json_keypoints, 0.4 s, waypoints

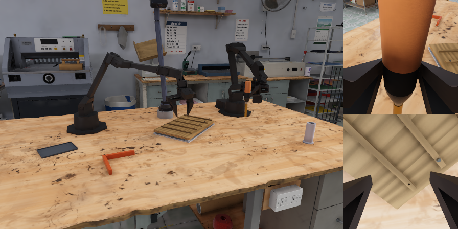R 316 -14 869, 6 9 -99, 2 100 9, 55. L 368 324 957, 47 -82 -31, -87 -50 -1, 30. Camera 1417 -471 1230, -90 33 -29, 34 94 1
{"right": {"points": [309.4, -24.4, 988.0, 315.7, -51.3, 865.3, 317.1, 23.5, 872.0]}, "left": {"points": [311.2, 423.2, 993.9, 346.3, 311.9, 956.4, 389.7, 336.6, 956.9]}}

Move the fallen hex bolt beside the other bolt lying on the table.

{"right": {"points": [289.0, -25.5, 983.2, 269.2, -49.7, 862.1, 303.7, 11.6, 864.7]}, "left": {"points": [311.3, 423.1, 993.8, 350.9, 314.4, 956.3, 385.3, 334.0, 956.7]}}
